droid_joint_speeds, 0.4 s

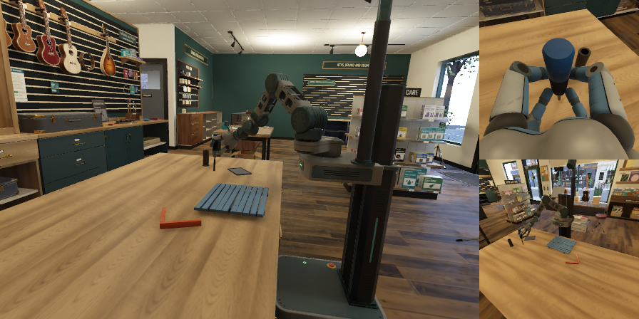R joints -51 101 47 104 -27 -23 107, 644 -221 143, 80 -30 -52, -59 -53 -61, 42, tips 0 -30 156, 30 0 157, 0 31 158, -31 0 158. Torso joints 598. Base. Camera 289 1224 398, 14 -97 -21, -99 -15 4

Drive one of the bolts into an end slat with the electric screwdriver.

[0.19, -0.34, -0.23, -0.12, 0.36, 0.74, 0.31, 0.74, 0.000, 0.003, 0.000, 0.000, 0.000, 0.000, 0.000, 0.000, 0.000, 0.000, 0.000, 0.000, 0.000, 0.000, 0.000, 0.000]
